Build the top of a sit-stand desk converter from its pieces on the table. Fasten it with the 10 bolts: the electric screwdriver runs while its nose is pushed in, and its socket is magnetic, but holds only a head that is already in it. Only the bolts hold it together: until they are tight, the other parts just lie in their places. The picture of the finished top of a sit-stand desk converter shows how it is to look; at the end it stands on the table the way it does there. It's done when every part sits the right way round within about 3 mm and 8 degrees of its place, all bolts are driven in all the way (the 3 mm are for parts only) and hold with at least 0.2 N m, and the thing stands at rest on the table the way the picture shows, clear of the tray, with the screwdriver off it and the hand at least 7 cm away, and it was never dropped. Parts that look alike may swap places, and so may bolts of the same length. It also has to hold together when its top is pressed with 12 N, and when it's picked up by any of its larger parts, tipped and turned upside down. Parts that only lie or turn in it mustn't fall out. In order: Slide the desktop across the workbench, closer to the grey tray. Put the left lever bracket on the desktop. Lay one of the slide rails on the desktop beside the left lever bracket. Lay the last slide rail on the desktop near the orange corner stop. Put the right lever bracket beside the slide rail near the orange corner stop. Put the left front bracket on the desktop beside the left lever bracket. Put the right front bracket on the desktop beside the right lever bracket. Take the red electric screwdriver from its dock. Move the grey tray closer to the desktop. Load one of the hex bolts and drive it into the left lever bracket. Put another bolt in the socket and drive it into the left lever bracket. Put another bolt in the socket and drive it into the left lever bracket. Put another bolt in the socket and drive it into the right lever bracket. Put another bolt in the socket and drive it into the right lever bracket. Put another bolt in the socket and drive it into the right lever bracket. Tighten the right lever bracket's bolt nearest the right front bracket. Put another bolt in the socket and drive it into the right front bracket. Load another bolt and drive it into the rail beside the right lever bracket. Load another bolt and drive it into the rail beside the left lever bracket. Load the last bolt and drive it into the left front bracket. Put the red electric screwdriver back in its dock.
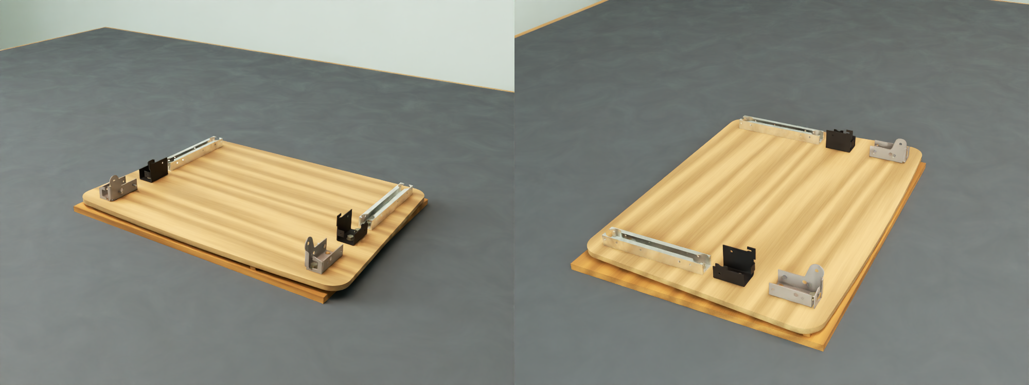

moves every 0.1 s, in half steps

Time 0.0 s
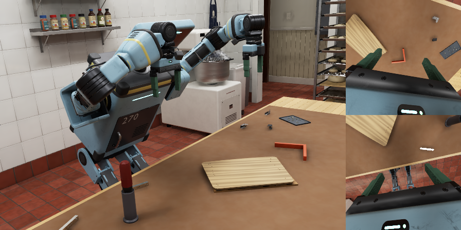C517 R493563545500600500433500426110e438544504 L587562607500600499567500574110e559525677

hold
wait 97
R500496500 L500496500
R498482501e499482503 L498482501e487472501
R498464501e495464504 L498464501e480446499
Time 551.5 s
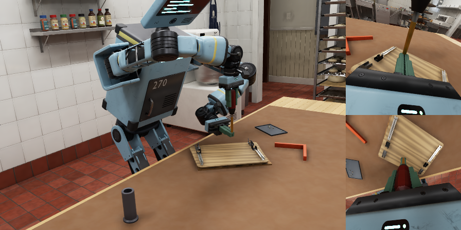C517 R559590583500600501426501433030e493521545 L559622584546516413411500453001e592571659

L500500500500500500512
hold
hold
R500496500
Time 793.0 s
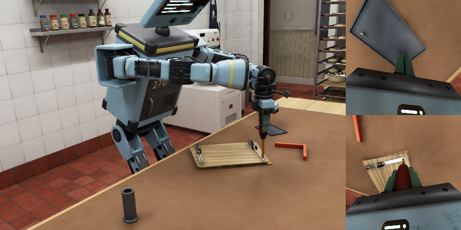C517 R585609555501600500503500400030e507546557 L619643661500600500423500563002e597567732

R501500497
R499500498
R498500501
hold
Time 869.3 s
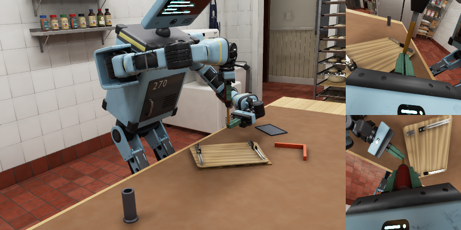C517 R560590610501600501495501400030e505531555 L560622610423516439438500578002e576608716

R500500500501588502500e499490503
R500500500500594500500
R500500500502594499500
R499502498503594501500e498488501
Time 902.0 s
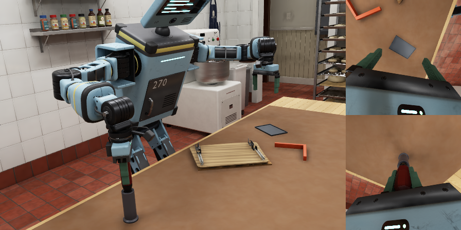C517 R459612471501600501504501400030e408546529 L610589638501600500438501579110e606552713

R500506500
R500508500
R501508502
R501508502
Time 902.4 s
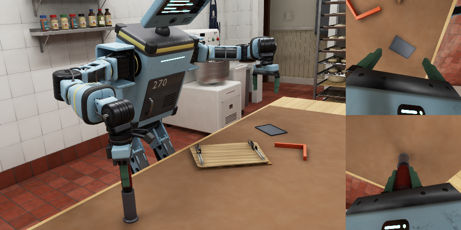C517 R459613471501600501503500400030e408547529 L610589638501600500438501579110e606552713

R500500500500500500529
hold
hold
hold
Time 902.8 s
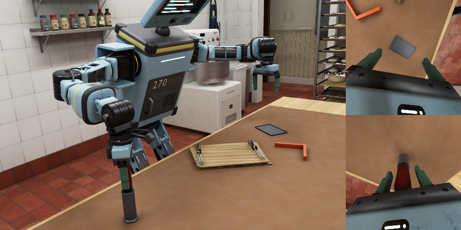C517 R459613471501600501504501400059e408547529 L610589638501600500438501579110e606552713

hold
hold
R500500500500500500504
R502494499
R502484499500500500511
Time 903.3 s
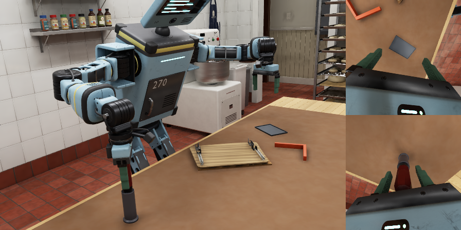C517 R459613471501600501504501400063e408547529 L610589638501600500438501579110e606552713

R502470499
R498454501500500500513
R497440499
R497430499500500500510
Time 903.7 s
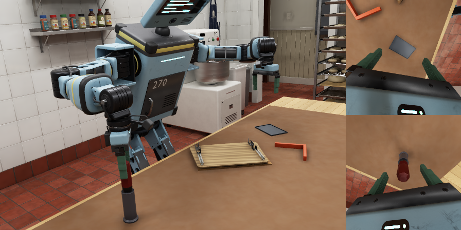C517 R459601471501600501504500400093e407545529 L610589638501600500438501579110e606552713

R498430501
R501436502500500500504
R501450502
R503468501
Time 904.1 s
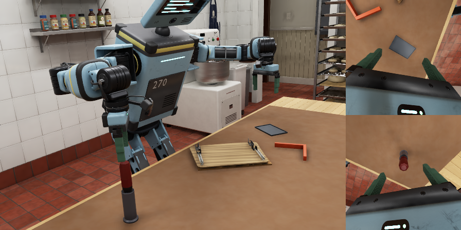C517 R459589472502600500504500400100e407542529 L610589638501600500438501579110e606552713

R500484500
R500496500
hold
R500500500
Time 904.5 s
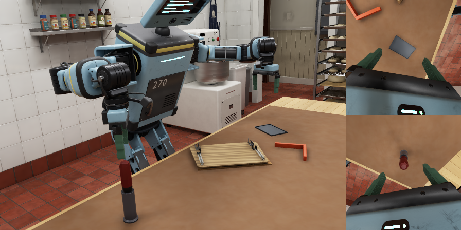C517 R459587472501600500504500400100e407542529 L610589638501600500438501579110e606552713

hold
hold
hold
hold
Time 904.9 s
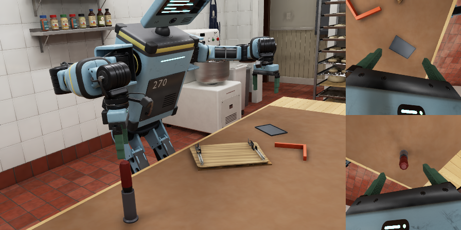C517 R459587472501600500504500400100e407542529 L610589638501600500438501579110e606552713

done
